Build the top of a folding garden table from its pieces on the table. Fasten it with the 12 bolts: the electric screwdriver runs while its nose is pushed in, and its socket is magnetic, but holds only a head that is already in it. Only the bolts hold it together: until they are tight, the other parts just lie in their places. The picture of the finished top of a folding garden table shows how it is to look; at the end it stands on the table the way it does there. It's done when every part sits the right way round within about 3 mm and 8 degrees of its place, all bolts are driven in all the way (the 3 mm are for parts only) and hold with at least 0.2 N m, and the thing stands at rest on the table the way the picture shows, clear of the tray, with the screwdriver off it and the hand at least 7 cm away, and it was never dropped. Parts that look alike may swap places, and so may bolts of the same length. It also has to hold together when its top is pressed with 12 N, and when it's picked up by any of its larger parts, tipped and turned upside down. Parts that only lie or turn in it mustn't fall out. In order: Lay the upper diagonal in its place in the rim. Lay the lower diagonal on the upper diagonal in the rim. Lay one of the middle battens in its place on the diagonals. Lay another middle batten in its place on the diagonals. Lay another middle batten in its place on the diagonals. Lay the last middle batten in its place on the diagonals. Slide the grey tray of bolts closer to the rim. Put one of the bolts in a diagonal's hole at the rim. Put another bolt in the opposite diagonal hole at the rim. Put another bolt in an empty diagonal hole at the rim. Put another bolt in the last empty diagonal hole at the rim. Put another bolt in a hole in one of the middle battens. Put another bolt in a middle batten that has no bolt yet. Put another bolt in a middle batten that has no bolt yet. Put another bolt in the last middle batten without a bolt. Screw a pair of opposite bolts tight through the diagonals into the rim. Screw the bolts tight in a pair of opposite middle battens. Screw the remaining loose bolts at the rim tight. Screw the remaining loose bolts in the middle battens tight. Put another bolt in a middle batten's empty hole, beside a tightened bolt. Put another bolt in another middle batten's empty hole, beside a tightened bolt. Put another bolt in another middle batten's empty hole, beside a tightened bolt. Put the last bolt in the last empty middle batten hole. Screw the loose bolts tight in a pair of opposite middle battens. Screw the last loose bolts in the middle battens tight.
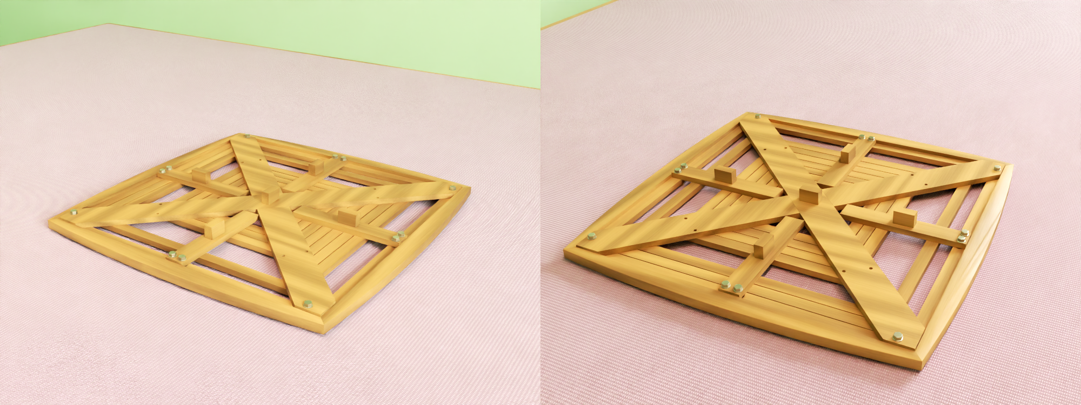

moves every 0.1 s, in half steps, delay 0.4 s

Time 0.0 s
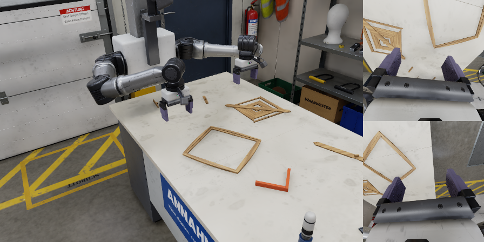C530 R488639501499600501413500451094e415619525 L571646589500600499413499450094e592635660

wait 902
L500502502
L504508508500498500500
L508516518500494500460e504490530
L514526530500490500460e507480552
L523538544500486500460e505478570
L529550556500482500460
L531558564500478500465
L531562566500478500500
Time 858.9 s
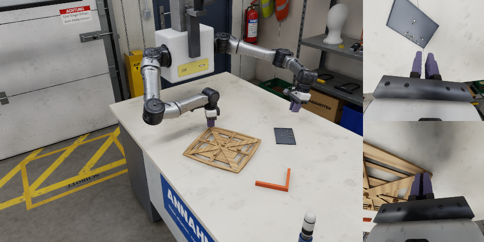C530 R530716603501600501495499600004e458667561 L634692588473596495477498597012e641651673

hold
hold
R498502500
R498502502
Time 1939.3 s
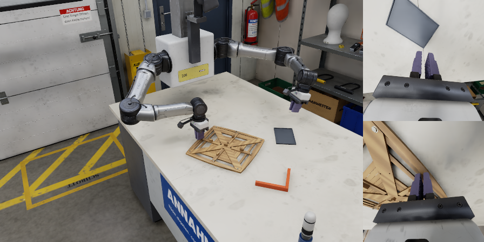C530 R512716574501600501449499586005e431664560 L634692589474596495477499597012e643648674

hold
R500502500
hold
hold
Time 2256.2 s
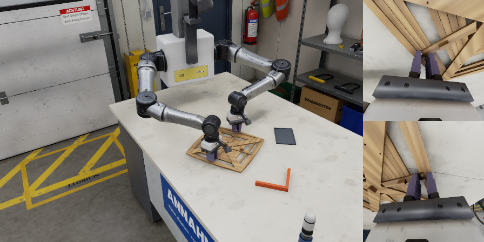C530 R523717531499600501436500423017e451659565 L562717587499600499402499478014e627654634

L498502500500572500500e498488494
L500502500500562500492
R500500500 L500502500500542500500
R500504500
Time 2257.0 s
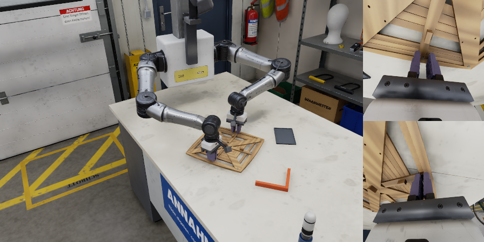C530 R523717531499600501436500423005e451659565 L562718586499600500413499550017e626652633

R500504500500614500500 L500506500500532500500
R500504500500614500500 L500506500500576500500
R500504500500614500500 L500506500500602500500e498486496
R500504500500614500500e500516504 L500506500500608500500
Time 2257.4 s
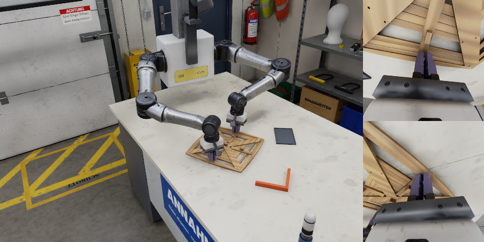C530 R524717532500600501404500473005e451660565 L562718586499600500414499550005e626652633

R500504500500614500500 L500506500498610500500
R500504500500614500500 L500506500498610500500
R500504500500614500500 L500506500500610500500e496486494
R500504500498612500500 L500506500500608500500
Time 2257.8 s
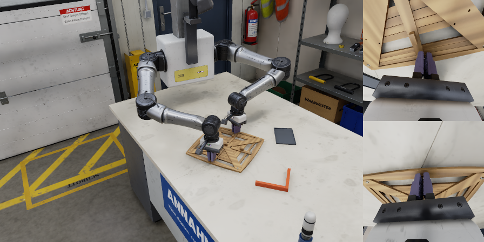C530 R524717532501600502417499555005e451661565 L561718586499600501455499589005e626650632

R500504500498612500500 L500506500500608500500
R500504500500614500500 L500506500500610500500
R500504500500614500500 L500506500498610500500e496486496
R500504500500612500500e502518506 L500506500498608500500
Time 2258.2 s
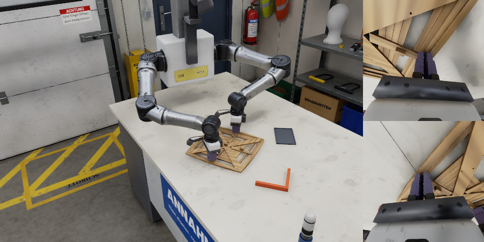C530 R525717531501600501488499599005e450664566 L560718587499600502536499593005e625648631

R500504500500612500500 L500506500500608500500
R500504500500612500500 L500504500500608500500e496492496
R500504500500614500500e502518506 L500504500500610500500
R500504500500612500500 L500504498500608500500e496490494
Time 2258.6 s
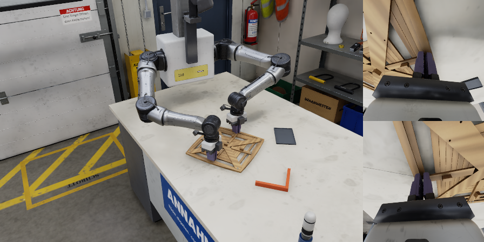C530 R525717531501600500568499574005e451666567 L560718588500600501593499537005e625645631

R500504500500612500500 L500504498500576500500
R500504500500612500500 L500504500498530500512
R500504500500612500500
R500504500500612500500 L500502500
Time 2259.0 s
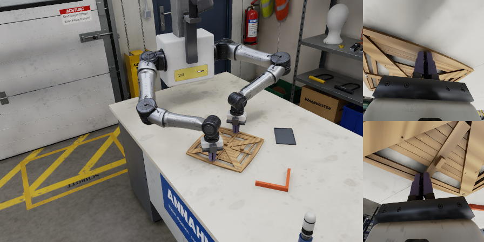C530 R525717530500600499600500497005e451670568 L561718588501600501590499456005e624643630

R500504500500612500500
R500504500500612500500 L500496498500498500500
R500504500500580500500 L500496500500466500500
R500504500500532500515 L500498500500420500500
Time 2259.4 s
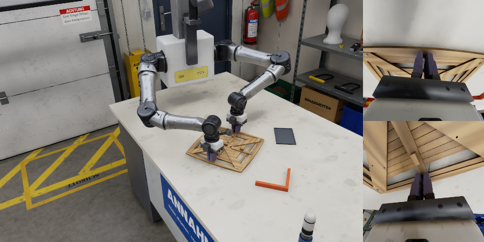C530 R524718530500600499563500422005e452674569 L561718588502600500577499436013e624642630

R500502500500506500512 L500500500500394500500e502506502
L500500500500388500500
R500500500 L500500500500388500500
R500498500500496500500 L500500500500386500500
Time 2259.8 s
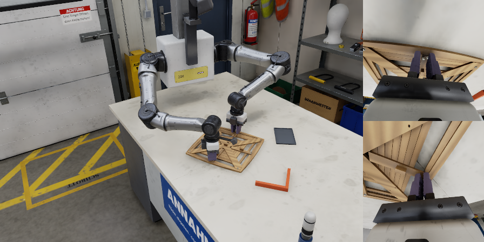C530 R524718531499600500501500400005e453678570 L561718588502600501588499452017e624642630

R500498500500464500500 L500500500500386500500e502508504
R500498500500420500500e494484496 L500500500500388500500
R500498500500394500500 L502502500500388500500e502508502
R498502502500388500500 L502502502500388500500
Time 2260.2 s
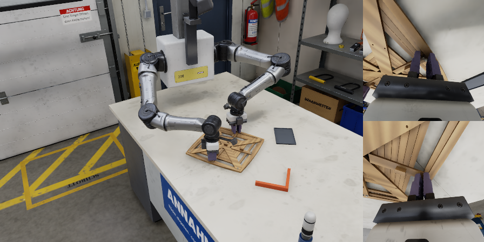C530 R524718531499600500501500400005e453678570 L560718587501600502590499544017e625645631

R500496500500388498500 L500496500500386500500
R500500500500388500500 L500500500500386500500
R500500498500388500500 L500502500500388500500e500510502
R500500500500386500500 L500502500500388500500
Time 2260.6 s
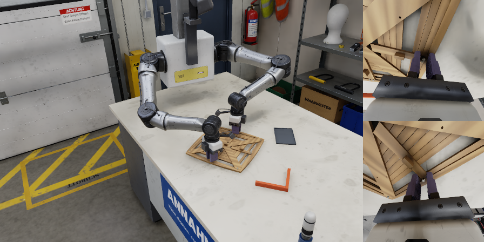C530 R524717530499600499566500425017e452675569 L561718587499600501525499597017e626647631

R500500500500386500500 L500500498500388500500
R500500500500388500500 L500500500500388500500
R500500500500388500500 L500500500500386500500e500510504
R500500500500388500500 L500500500500388500500
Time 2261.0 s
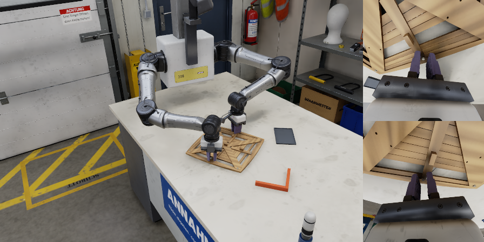C530 R525717530501600499600499491017e451672568 L561718586499600500452499588017e626649632

R500500500500388500500 L500500500500388500500
R500502500500388500500 L500502502500388500500e502516504
R500500500500386500500 L498500502500388500500
R500498500500386500500 L500500500500388500500
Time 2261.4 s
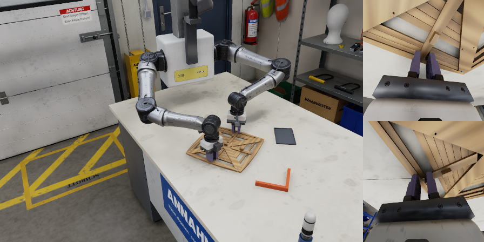C530 R525717531501600500572500569017e451668567 L562718586499600499402499521017e626652633

R500496500500388500500 L500500500500388500500e500512504
R500502500500388500500 L500500500500388500500
R500502500500388500500 L500500500500386500500
R500500500500388500500 L500502500500388500500e500516506
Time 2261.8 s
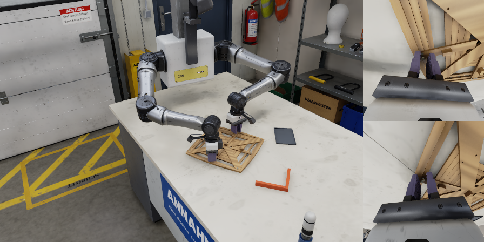C530 R525717532501600500494500600017e450665566 L562718587500600499420500440017e626656634

R500498500500388500500 L500500500500422500500
R500500500500388500500 L500500500500468500500
R500500500500388500500
R500498500500386500500 L500500500
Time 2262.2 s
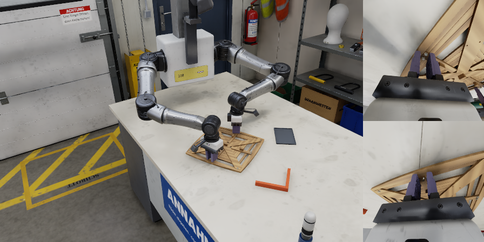C530 R524717532501600501421500561017e450662565 L562718588501600500494500400017e626659635

R500500500500388502500
R500500500500390502500
R500500500500422500500
R500500500500466500500
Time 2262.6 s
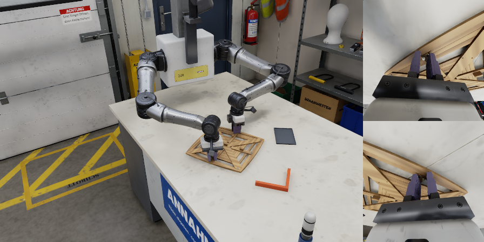C530 R524717532500600501402500480017e450660565 L562718588501600500519500402017e626661635

hold
hold
hold
hold
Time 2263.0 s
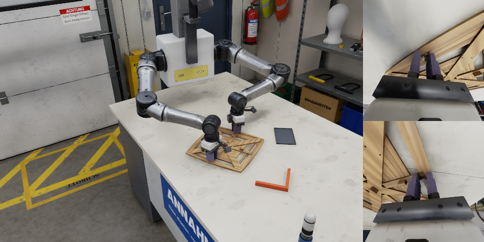C530 R523717531499600500436500424017e451658565 L562718588501600500518500402017e626661635

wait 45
L500500500498498500500
R500502500500500500489 L500500500498496500489
L500500502500496500500
hold
hold
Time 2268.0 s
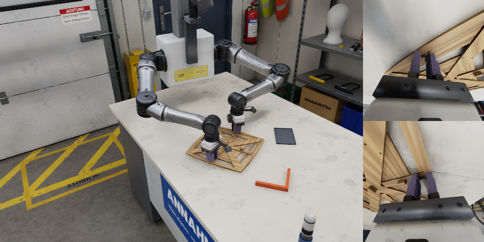C530 R523717531499600500436500423017e451658565 L562718588501600500518499402017e626661635

hold
hold
R500500500500500498497
hold
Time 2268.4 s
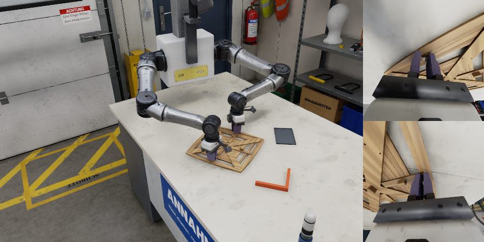C530 R523717531499600500436500423005e451658565 L562718588501600499520499402009e626661636

hold
R500502500500500500508 L500502500
R500504500 L500504500500502500500
R500506500 L500506500500534500500
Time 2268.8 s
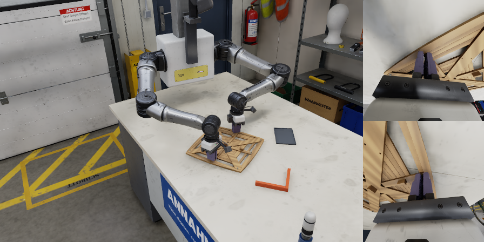C530 R523717531500600500436500423004e450659565 L562718588501600499520499402005e626661636

R498506502 L500504500500580500500
L500504500500606500500e500482494
R500506502 L500504500500612500500
R502506502 L500504500500614500500
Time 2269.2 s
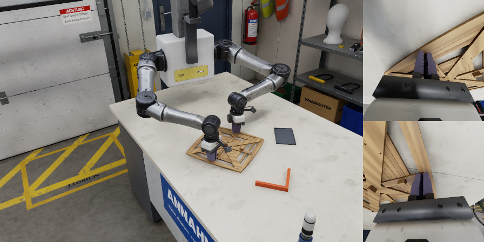C530 R523717531500600501436500423004e450659565 L562718588501600499516499401005e626661636

L500504500500614500500e500484494
R502504500 L500504500500612500500
R502504498 L500504500498614500500
L500504500498614500500e498484494
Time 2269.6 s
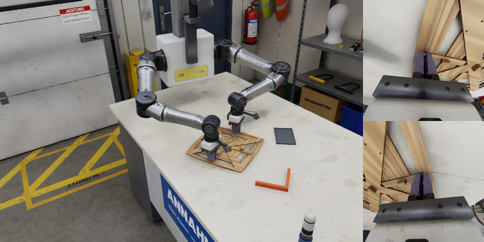C530 R523717531500600500436500423005e451659565 L562718587500600499433499425005e626657634

R500504498500500500500 L500504500500614500500
R498504498 L500504500500614500500
L500504500500616500500e496484494
R498504500 L500504500500614498500
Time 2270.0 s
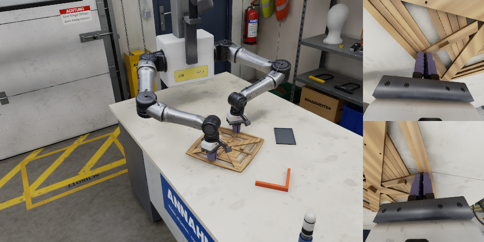C530 R523717531499600501436500423005e451659565 L562718587499600499400499490005e626655634

R498504502 L500504500500614498500
L500504500500614500500
R500506500500502500500 L500504500500614500500e498486494
R500506500500534500500 L500504500500614500500
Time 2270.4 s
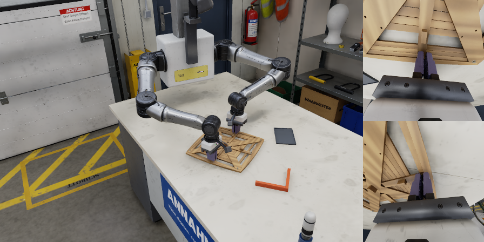C530 R523717531500600501436500423005e451659565 L561718586498600500428499570005e626651633

R500506500500580500500 L500504500500614500500
R500504500500606500500 L500504500500614500500e496486496
R500504500500612500500e502512504 L500504500500612500500
R500504500500612500500 L500504500500612500500
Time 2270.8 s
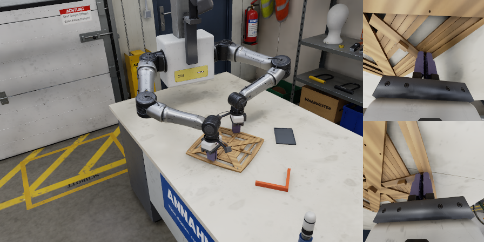C530 R523717531500600501433500425005e450659565 L561718586499600501505499600005e626648632

R500506500500614500500 L500504500500612500500e498490496
R500506500500614500500 L500504500498612500500
R500506500500612500500 L500504500500614500500
R500506500500612500500 L500504500500614500500e496488496
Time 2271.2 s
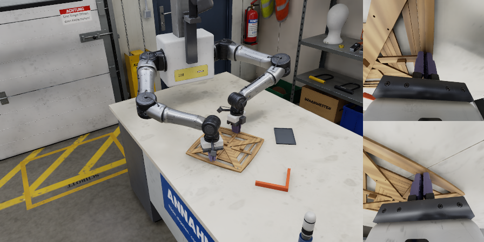C530 R524717532500600501400500494005e451660565 L560718587500600502579498561005e625645631

R500506500500614500500e500510504 L500504500500610500500
R500506500500614500500 L500504500500578500500
R500506500500614498500 L500504500500534500512
R500506500498612500500 L500502500
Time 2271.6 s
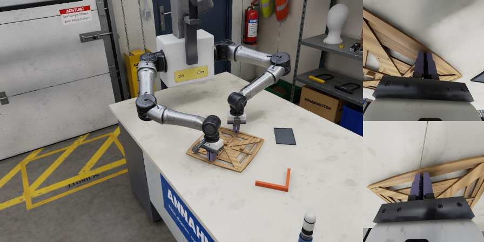C530 R525717532500600501430500572005e451663566 L561718588502600501598499479005e624643630

R500504500500612500500
R500504500500612500500 L500500500
R500504500500612500500 L500498500
R500504500498612500500 L500498500500464500500e500494500
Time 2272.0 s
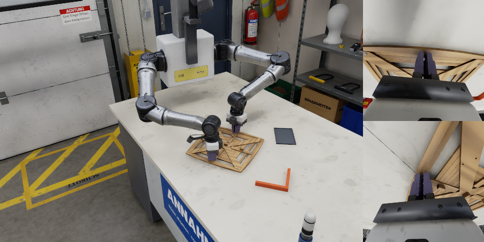C530 R525718531501600501510499600005e451665566 L561718588502600501578499437005e624642630

R500504500498612500500e500518506 L500498500500418500500
R500504500500612500500 L500500500498394500500e502506502
R498504500500612500500 L500500502500388500500
R498504500500614500500 L500496500500388500500
